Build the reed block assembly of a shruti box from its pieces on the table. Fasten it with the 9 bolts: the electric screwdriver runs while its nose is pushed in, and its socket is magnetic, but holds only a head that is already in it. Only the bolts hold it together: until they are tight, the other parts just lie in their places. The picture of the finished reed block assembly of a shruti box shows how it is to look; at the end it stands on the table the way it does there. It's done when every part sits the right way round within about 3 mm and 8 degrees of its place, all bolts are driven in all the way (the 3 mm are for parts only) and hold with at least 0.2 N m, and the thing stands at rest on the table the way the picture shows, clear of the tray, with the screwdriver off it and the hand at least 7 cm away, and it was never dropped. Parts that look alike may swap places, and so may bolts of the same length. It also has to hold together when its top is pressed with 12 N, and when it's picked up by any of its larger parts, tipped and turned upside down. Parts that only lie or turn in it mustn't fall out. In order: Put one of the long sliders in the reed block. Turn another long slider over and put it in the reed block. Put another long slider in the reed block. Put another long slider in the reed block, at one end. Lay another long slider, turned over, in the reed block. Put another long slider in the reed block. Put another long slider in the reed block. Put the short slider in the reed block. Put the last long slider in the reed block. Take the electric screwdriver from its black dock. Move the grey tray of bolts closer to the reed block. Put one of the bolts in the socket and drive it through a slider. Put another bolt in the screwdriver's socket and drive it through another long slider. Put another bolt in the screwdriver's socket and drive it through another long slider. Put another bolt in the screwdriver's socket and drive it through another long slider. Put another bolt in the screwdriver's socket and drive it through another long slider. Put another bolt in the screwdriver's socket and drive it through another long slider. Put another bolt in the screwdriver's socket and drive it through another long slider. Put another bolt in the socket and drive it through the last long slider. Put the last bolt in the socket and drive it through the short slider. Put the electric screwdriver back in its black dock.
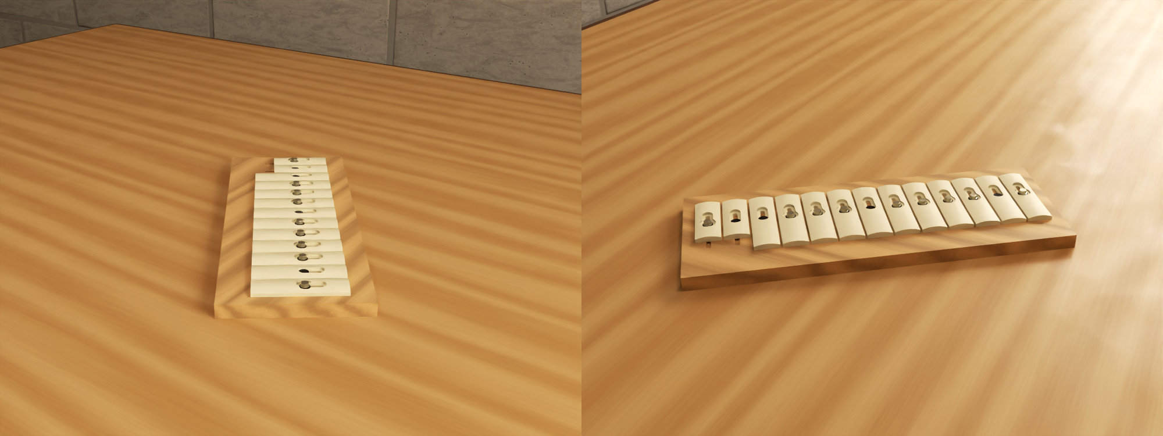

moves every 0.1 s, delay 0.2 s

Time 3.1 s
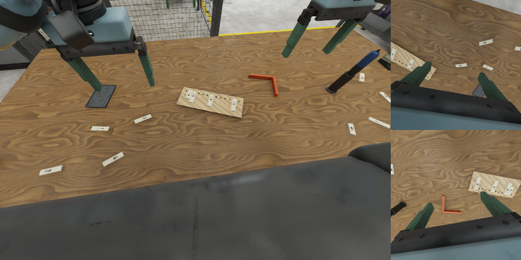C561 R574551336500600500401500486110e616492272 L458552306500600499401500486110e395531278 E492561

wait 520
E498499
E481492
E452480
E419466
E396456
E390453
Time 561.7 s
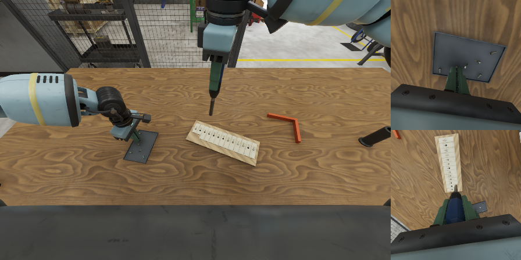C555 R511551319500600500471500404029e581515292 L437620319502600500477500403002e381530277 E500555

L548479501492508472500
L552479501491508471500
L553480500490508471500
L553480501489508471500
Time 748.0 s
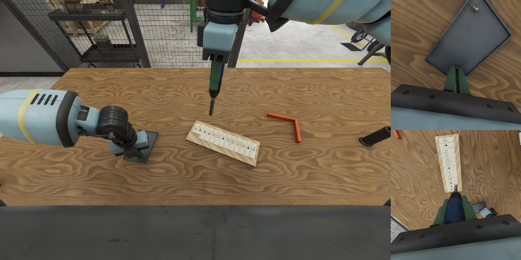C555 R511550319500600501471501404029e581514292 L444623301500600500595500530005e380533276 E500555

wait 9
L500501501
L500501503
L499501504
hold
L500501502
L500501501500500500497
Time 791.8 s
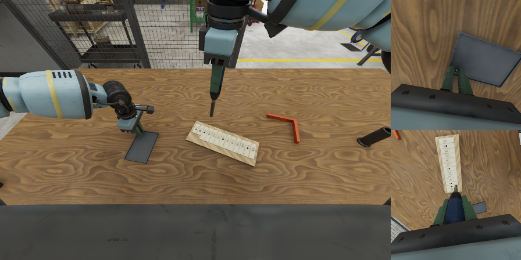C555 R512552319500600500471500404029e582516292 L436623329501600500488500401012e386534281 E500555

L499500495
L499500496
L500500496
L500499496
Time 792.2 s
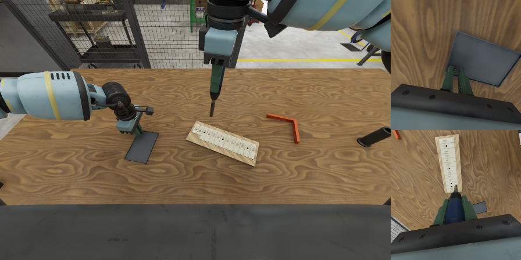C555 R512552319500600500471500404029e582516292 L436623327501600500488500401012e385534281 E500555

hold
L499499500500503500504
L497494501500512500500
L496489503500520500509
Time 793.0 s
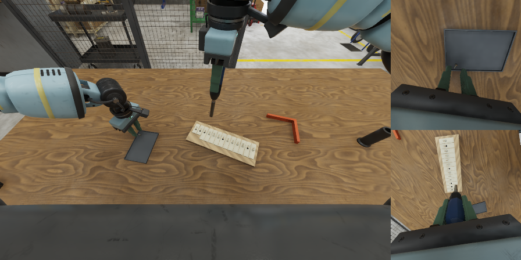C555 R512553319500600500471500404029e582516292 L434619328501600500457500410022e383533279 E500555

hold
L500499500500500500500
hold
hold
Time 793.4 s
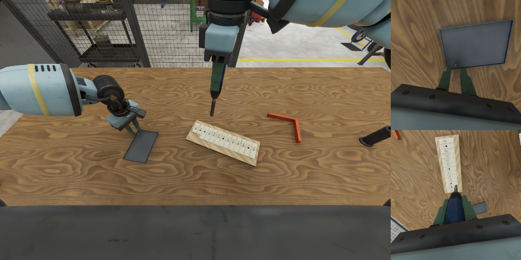C555 R512550319500600500471500404029e582515292 L433617328501600500449500414022e383530278 E500555

hold
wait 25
L500501500500500500497
L505504498500498500496
L510508495500497500500
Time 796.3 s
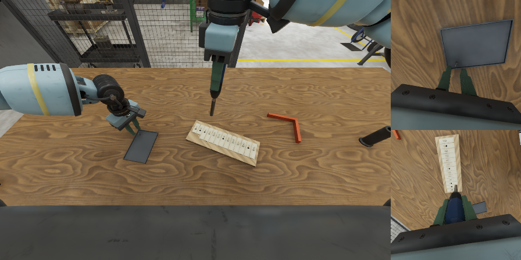C555 R512551319500600500471500404029e582515292 L433617328501600500449500414022e383530278 E500555

L508509496499498500497
L504508498
L501507499500499500497
L501507499
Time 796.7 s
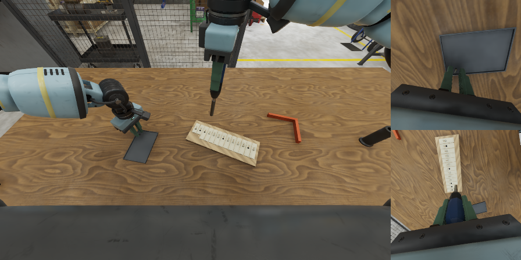C555 R512551319500600500471500404029e582515292 L436620326501600499451500413015e384532280 E500555

hold
L500501500
L499500500500500500497
L499500500500500500509
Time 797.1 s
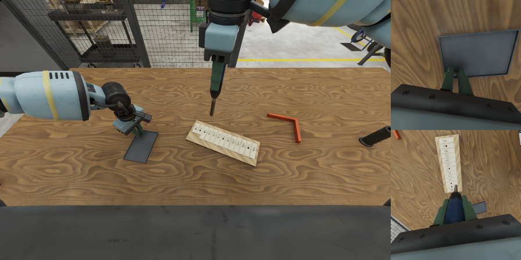C555 R512551319500600500471500404029e582515292 L437622326501600499452500412012e385533280 E500555

L500500500500500500497
L500500500500500500497
L500500500500500500497
hold
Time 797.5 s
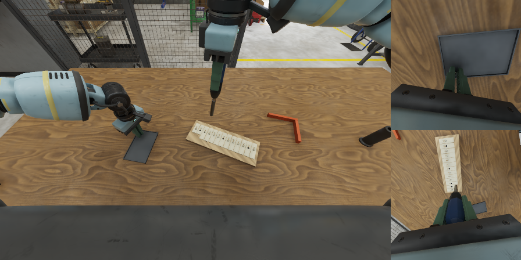C555 R512551319500600500471500404029e582515292 L437623326501600499452500412006e385533280 E500555

L501500500
L504499498
L508499497
L509500497
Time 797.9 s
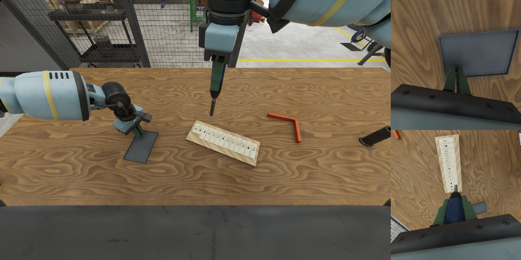C555 R512551319500600500471500404029e582515292 L437622326501600499452500412006e385533280 E500555

L509501497
L505501498
L502500499500500500506
hold
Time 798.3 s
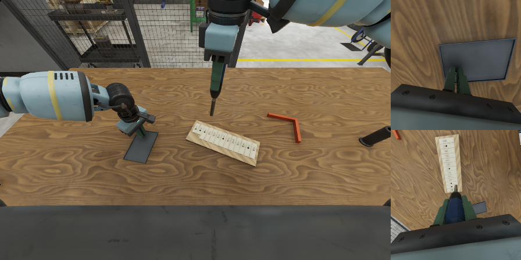C555 R512551319500600500471500404029e582515292 L441623325501600499452500412006e386533282 E500555

hold
hold
hold
hold
L499499500
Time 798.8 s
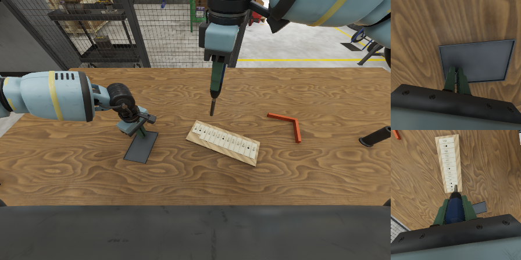C555 R512551319500600500471500404029e582515292 L441623325501600499452500412012e387533282 E500555

L498494501
L497488502
L494487503
L490489505
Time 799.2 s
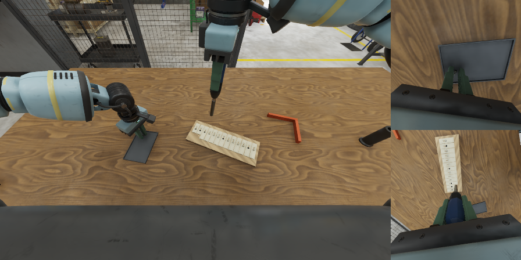C555 R512551319500600500471500404029e582515292 L440621325501600499452500412012e386532281 E500555

L493493504
L498498501
hold
hold
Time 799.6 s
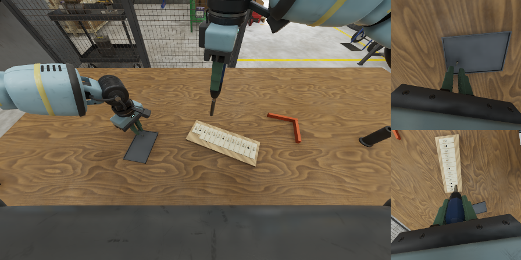C555 R512551319500600500471500404029e582515292 L437617326501600499452500412012e384531280 E500555

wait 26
L499502500500501500497
L499509500500502499506
L499514500500502499500e502504502
L500514501
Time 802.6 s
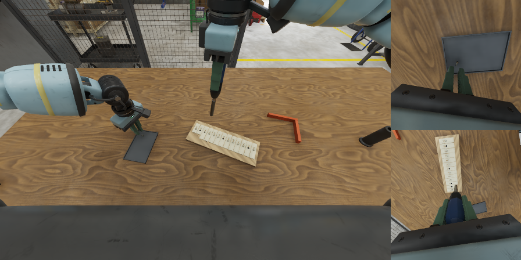C555 R512551319500600500471500404029e582515292 L437618327501600499451500413008e384532280 E500555

L501509501
L501505500
hold
L500501500500501500503
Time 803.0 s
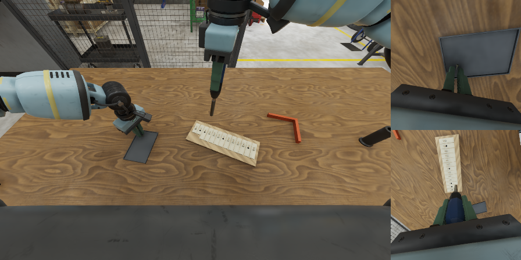C555 R512551319500600500471500404029e582515292 L437623327501600499450500413008e385533281 E500555

L500501500500501500503
L500501499500500500496
hold
hold
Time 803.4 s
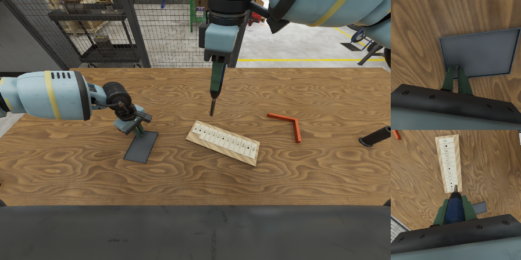C555 R512551319500600500471500404029e582515292 L437623327501600499449500414011e385533281 E500555

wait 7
L501501499
L502500498
L503500498
hold
hold
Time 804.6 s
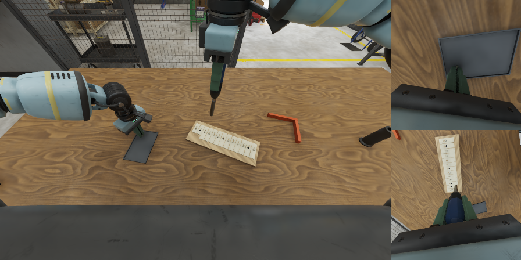C555 R512551319500600500471500404029e582515292 L438623326501600499449500414004e385533281 E500555

L500500500500500500497
L500501500
hold
hold
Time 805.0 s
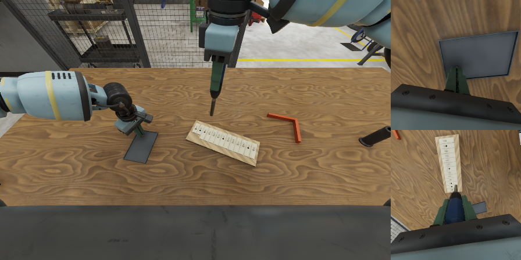C555 R512551319500600500471500404029e582515292 L438623326501600499449500414002e386533281 E500555

hold
L500501500500500500509
hold
hold
hold
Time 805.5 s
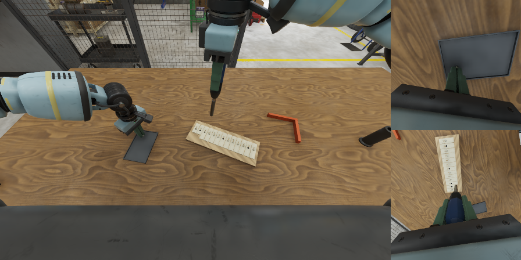C555 R512551319500600500471500404029e582515292 L438623326501600499449500414002e386533281 E500555

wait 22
L500499500
L502489499
L507478499499499498500
L522474496494495489500
R500499500 L536476493489491479500
L544478492487490474500
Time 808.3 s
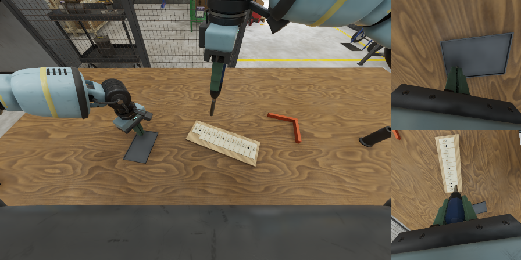C555 R512551319500600500471500404029e582515292 L440618326503600499450500413002e385531280 E500555

L549477492488490472500e497513498
L550479492489489471500
R500499500 L550481494490489471500
L550486494491489471500
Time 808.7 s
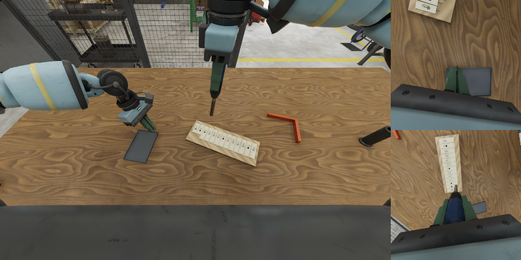C555 R512551319500600500471500404029e582516292 L458608323538591485463500407002e384536280 E500555

L550486495493489470500e499531498
L550488496494490470500
L549490497495490470500
L547492496497489470500
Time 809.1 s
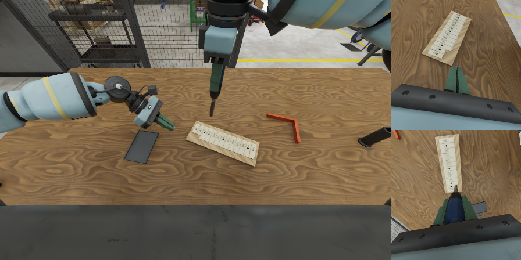C555 R512551319500600500471500404029e582515292 L480601320575564483479500402002e383547279 E500555

R500501500 L545494495498489471500
R499509502 L538494497499491477500
R498517503 L531496498499493484500
R498520503 L527498499500496491500
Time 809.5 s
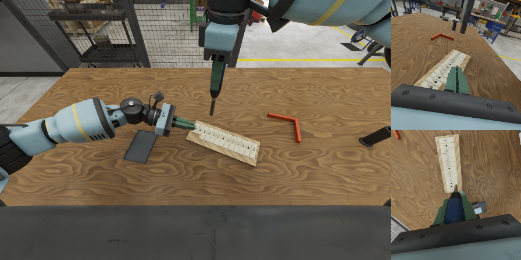C555 R512551319500600500471500404029e582515292 L501596318597524494494500400002e387568276 E500555

R499517501 L521499500
R500509500 L512499500500500499500
hold
hold
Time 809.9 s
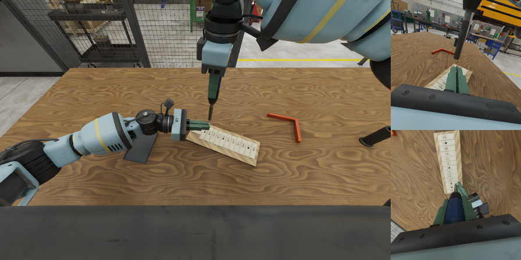C555 R511559320500600500471500404029e582520293 L513595318600509500500500400002e394579275 E500555

L500501499
hold
hold
hold
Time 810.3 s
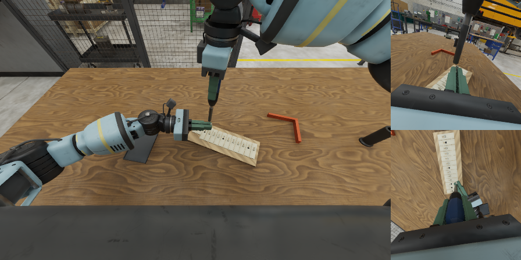C555 R511559320500600500471500404029e582520293 L513595318600508500500499400002e395579275 E500555

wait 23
R501501499
R504503497
R507505495
R505505496
R502504498 L500499500
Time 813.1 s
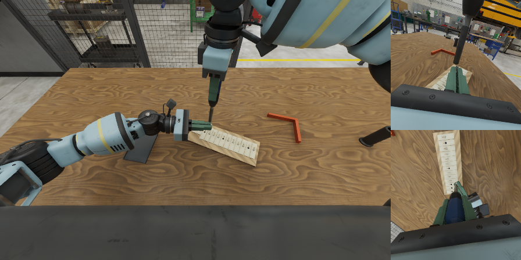C555 R513560319500600500471500404029e584521293 L514595318600508500500499400002e395579275 E500555

R500504500
R500504500
R500506500
R500507500 L500498500500500500509
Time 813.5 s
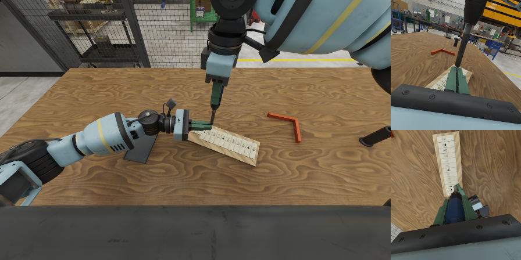C555 R513562318500600500471500404029e585522293 L513595318600509500500499400002e395579275 E500555

R500506499
R500505499
hold
R501505500
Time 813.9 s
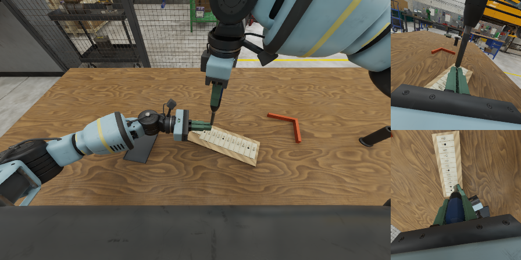C555 R513564318500600500471500404029e585523293 L513595318599510500500499400003e395578276 E500555

R501503500
R500502500
R500499500
R500497500
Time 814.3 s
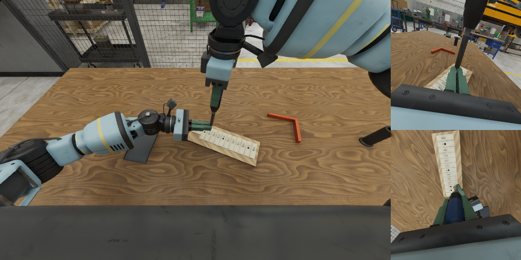C555 R513564318499600500472500404029e585523293 L513595318600510500500499400003e395578276 E500555

hold
L500500500500500499500
L500500500
hold
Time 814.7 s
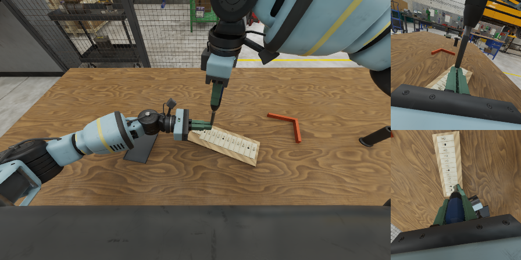C555 R514563318500600500471500404029e585522293 L513595318600509500500500400003e395579276 E500555

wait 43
L500499500500500500514
L500499500500500500510
R499500500
L500501500
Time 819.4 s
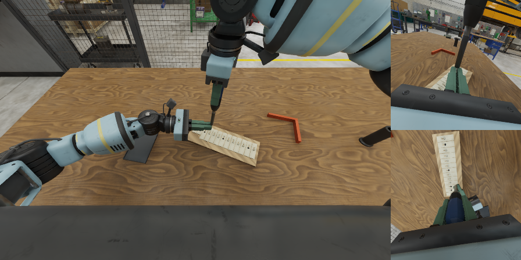C555 R514563318500600500471500404029e585523293 L513595318600509500500500400014e395579276 E500555

Le500499501
R500498500e501496499
R500496500
L492502499500499501500
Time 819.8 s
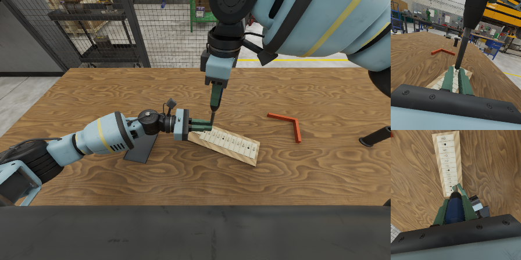C555 R513563318500600500471500404029e585522293 L514595318600509500500499400012e395578276 E500555

L483506497500497502497
L487508497500492505500
L500510496499487509500
L508509496498484511500
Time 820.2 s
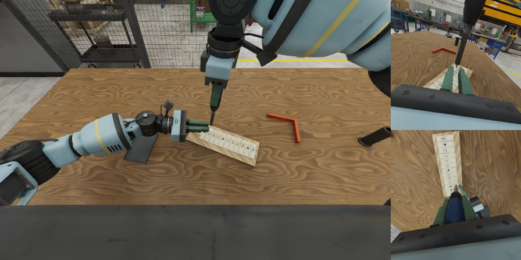C555 R513564319500600500471500404029e585522293 L510597318599510502502500400009e392578274 E500555

L510509496498484511497
L511510495497483510500
L512512494496482511507e529454531
L512514494495482513505e536466527
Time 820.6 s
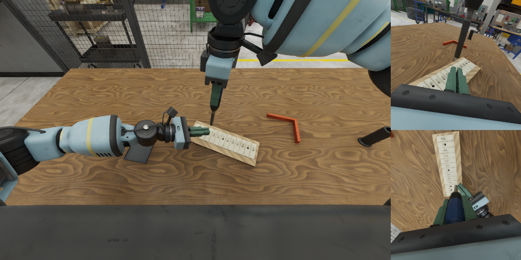C555 R513564319500600500471500404029e585522293 L513602316593527526527499404002e393558284 E500555

L515517492493478515500
R499500501 L518518490491474516497
R493510508 L518520490489474516500
R485521517 L515520491489477513500
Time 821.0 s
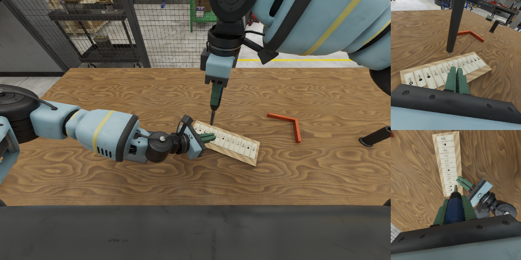C555 R513563319500600500471500404029e585522293 L519607312573547549556499417000e414545295 E500555

R477528524 L510519494493485507500
R473532526e469513508 L505518497
R475531524 L501512499
R480528520 L500506500500500500500
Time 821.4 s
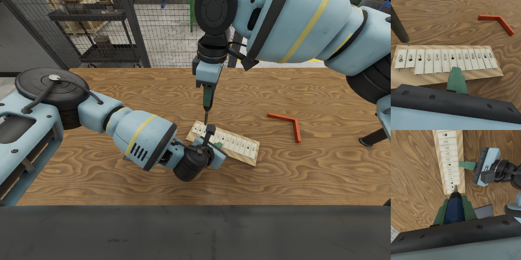C555 R507571325500600500471500404029e577526296 L524615309550563559576500435000e430546297 E500555

R488523512 L500504500
R495519504 L501505499
R499510501
hold
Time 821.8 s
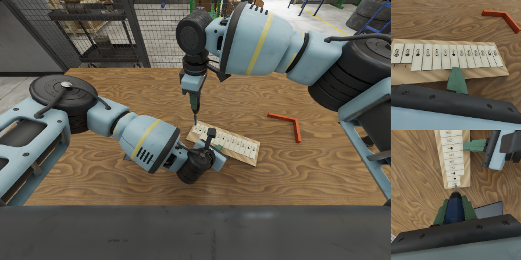C555 R499583333500600500471500404029e567532298 L524619309549564559577500436000e431549297 E500555

L499505499
hold
hold
hold
hold
